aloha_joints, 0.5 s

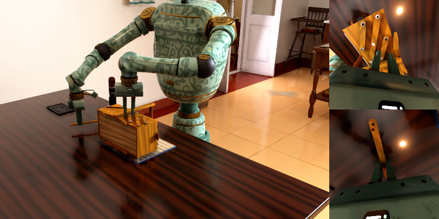R joints 59 27 -70 61 90 -90 81, 544 -220 40, 0 6 -100, 40 92 5, 13. L joints 75 27 -75 84 -143 110 73, 519 130 191, 0 -5 -100, 81 -58 3, 19. Torso joints 370. Base. Camera 1433 1273 757, -65 -67 -36, -72 70 1
[1.305, 0.473, -1.309, 1.471, -2.488, 1.927, 1.271, 0.18, 1.038, 0.471, -1.214, 1.073, 1.578, -1.565, 1.422, 0.12, 0.370, 0.000, 0.000, 0.000]

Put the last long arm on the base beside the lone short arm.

[1.139, 0.521, -0.985, 1.583, -2.251, 1.758, 1.322, 0.21, 0.991, 0.657, -1.008, 1.315, 1.983, -1.543, 1.498, 0.00, 0.370, 0.000, 0.000, 0.000]
